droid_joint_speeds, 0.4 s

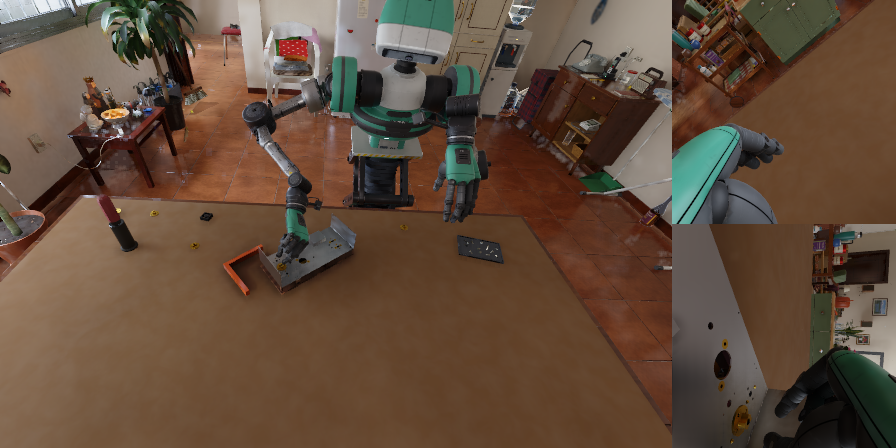R joints 30 69 -41 111 13 -44 11, 563 -366 835, 44 -56 -70, 81 58 5, 6, tips 15 32 125, 15 62 126, 7 44 73, -10 41 65, -21 39 59. L joints 67 2 -30 96 13 -114 33, 566 35 1066, 0 0 -100, -100 0 0, 96, tips 15 12 123, 21 -106 124, 4 -106 125, -13 -107 122, -28 -104 102. Torso joints 230. Base. Camera 1153 -268 1515, -74 6 -68, 1 100 7

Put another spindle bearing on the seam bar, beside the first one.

[0.01, 0.01, 0.01, 0.01, 0.02, -0.03, 0.00, 0.91, 0.002, -0.004, 0.000, 0.001, 0.005, 0.000, 0.000, 0.000, 0.002, 0.000, 0.000, 0.000, 0.000, 0.000, 0.000, 0.00, 0.00, 0.00, 0.00, 0.00, 0.00, 0.00, 0.00, 0.000, 0.000, 0.000, 0.000, 0.000, 0.000, 0.000, 0.000, 0.000, 0.000, 0.000, 0.000, 0.000, 0.000, 0.000, 0.000, 0.000, 0.000, 0.000]
